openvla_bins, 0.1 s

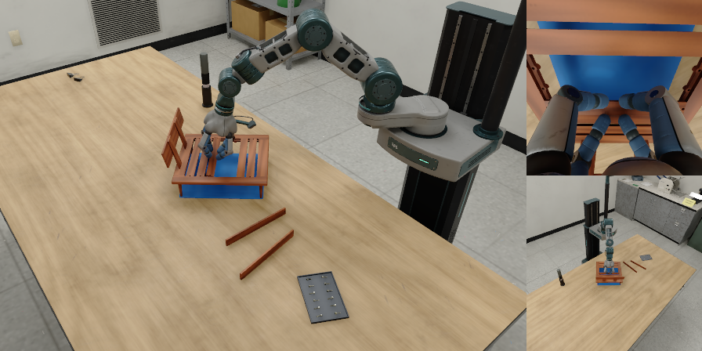R -162 -77 1577, -24 77 59, -69 29 -66, 28, tips 0 -24 154, 23 0 154, 0 22 154, -22 0 153. Base. Camera 1746, 0 -79 -61

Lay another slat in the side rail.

128 128 128 128 128 128 43 128 126 130 131 128 130 128 132 130 124 128 130 128 128 128
